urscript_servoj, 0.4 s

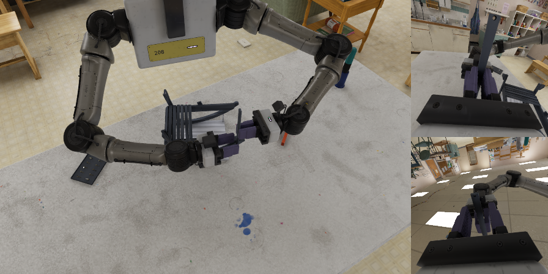R joints 54 25 -69 96 136 -28 -75, 499 87 286, -1 100 0, -100 -1 1, 36. L joints 71 54 -85 105 -5 38 -101, 500 112 340, 0 -100 1, -100 0 0, 11. Torso joints 363. Base. Camera 1079 -132 1064, -62 14 -77, 25 97 -2
servoj([0.9424, 0.4345, -1.2053, 1.6831, 2.3707, -0.4844, -1.3133]) # right
rq_move(157) # right
servoj([1.2396, 0.9351, -1.4774, 1.8315, -0.0881, 0.6715, -1.7555]) # left
rq_move(224) # left
set_torso([0.363])
set_base([0.000, 0.000, 0.0000])

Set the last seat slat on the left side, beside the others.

servoj([0.9441, 0.4288, -1.2083, 1.6811, 2.3660, -0.4797, -1.3100]) # right
rq_move(254) # left
